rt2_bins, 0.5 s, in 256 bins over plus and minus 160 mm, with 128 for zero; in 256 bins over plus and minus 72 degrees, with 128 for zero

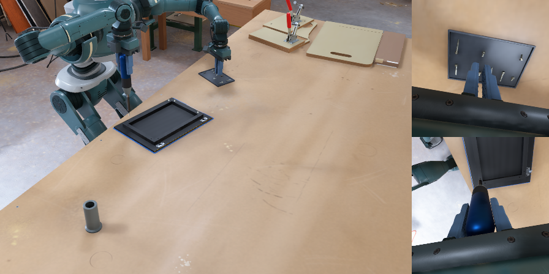R 302 -235 241, 0 -1 -100, 99 -17 0, 35. L 413 274 38, 0 0 -100, -89 47 0, 8. Base. Camera 1247 -1395 991, -39 72 -58, 88 48 2

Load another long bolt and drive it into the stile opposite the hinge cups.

0 125 121 121 128 128 128 255 128 128 127 128 128 128 234 128 128 128
